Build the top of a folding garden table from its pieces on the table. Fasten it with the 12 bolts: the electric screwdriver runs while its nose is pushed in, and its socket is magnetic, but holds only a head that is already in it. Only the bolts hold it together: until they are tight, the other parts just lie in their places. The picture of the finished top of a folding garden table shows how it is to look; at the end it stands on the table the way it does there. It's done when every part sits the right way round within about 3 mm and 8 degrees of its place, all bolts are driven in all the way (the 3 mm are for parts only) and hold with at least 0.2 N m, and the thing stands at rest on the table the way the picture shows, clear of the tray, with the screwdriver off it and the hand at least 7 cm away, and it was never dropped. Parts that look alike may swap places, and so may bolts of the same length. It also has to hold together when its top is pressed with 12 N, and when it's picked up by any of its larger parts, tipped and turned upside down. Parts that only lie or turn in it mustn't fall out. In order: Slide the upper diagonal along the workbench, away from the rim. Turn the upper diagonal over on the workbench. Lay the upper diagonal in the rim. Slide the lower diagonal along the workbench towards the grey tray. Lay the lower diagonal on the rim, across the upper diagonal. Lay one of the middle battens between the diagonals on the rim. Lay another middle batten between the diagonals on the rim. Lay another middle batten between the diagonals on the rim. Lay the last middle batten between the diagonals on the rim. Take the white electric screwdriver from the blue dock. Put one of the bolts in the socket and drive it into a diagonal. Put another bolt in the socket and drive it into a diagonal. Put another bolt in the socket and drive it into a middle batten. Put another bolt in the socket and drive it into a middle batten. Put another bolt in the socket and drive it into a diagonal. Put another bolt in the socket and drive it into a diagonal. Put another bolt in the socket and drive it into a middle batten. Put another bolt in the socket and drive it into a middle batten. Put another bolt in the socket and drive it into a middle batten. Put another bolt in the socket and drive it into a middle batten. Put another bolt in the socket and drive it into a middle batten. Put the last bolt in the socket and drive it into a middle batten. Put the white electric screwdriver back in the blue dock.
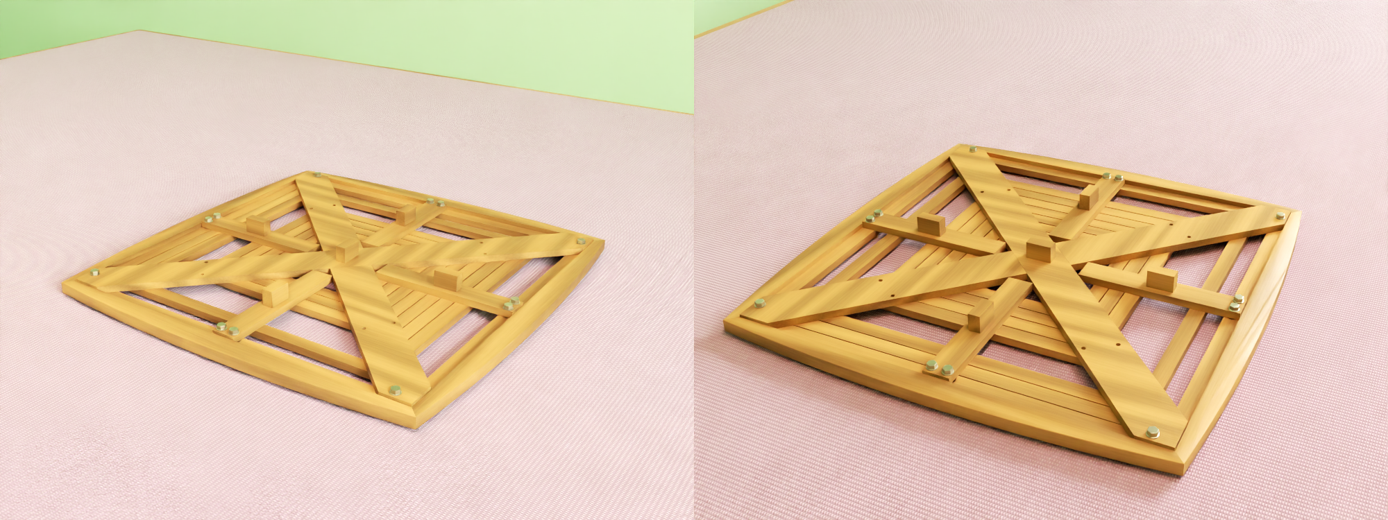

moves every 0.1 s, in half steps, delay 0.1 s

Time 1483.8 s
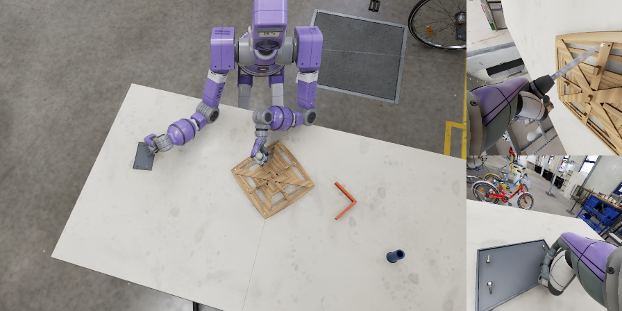C566 R382920444484598487439500579000t518540605i519554607m507545562r490544556e455894483 L526883405555542428583474549000t535436602i520462567m505463566r490465560e575893476

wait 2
Re530494474
hold
Ri501497498
hold
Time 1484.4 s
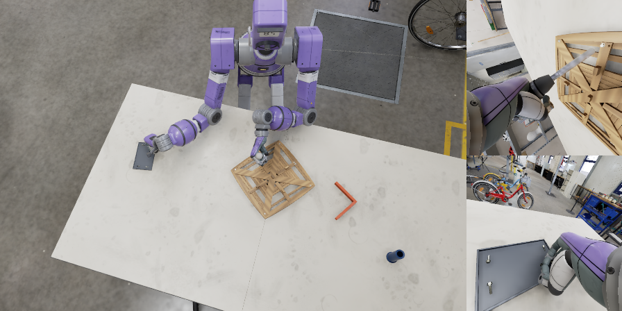C566 R382920444484598487439500579000t518540605i519554607m507545562r490544556e459893480 L526883405555542428583474549000t535436602i520462567m505463566r490465560e575894476

hold
Rt500504499
hold
Li500492490
hold
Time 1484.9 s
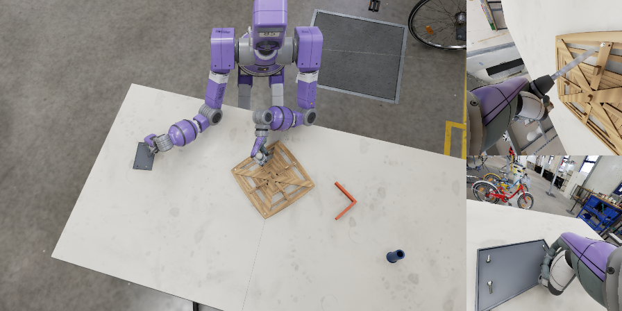C566 R382920444484598488439500579000t518541605i519554607m507545562r490544556e459893480 L526883405555542428583474549000t535436602i520462567m505463566r490465560e575894476

hold
hold
hold
Li501492490
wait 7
Ri500496498
hold
Rt501503499
hold
